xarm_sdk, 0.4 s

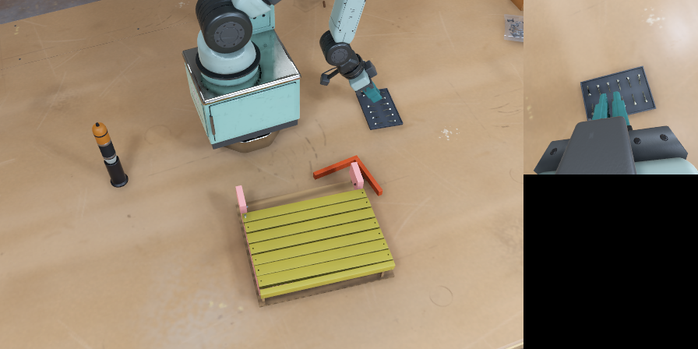R 64 368 51, 13 53 -84, 97 -24 0, 11. Camera 1105 -281 1219, -60 17 -78, 33 94 -5
arm.set_servo_cartesian([64.1, 367.8, 50.7, 179.8, -33.3, 76.4])
arm.set_gripper_position(101)

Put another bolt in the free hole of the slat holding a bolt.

arm.set_servo_cartesian([61.5, 356.3, 42.8, 179.6, -46.8, 76.5])
arm.set_gripper_position(106)
